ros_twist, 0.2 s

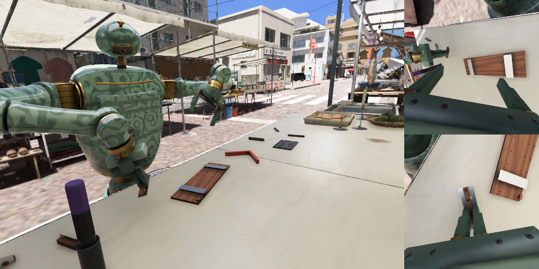R 433 -162 80, 0 35 -94, 70 67 24, 8. L 419 152 234, 0 -62 -79, 23 77 -60, 110. Base. Camera 968 -470 374, -65 72 -25, 75 66 -5

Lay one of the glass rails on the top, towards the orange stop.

right_twist: {linear: {x: 0.015, y: 0.118, z: 0.049}, angular: {x: 0.95, y: 0.11, z: -0.19}}
right_gripper: {position: 0.000}
left_twist: {linear: {x: 0.031, y: -0.108, z: -0.101}, angular: {x: -0.93, y: -0.21, z: -0.23}}
left_gripper: {position: 0.110}
cmd_vel: {linear: {x: 0.000, y: 0.000}, angular: {z: 0.00}}
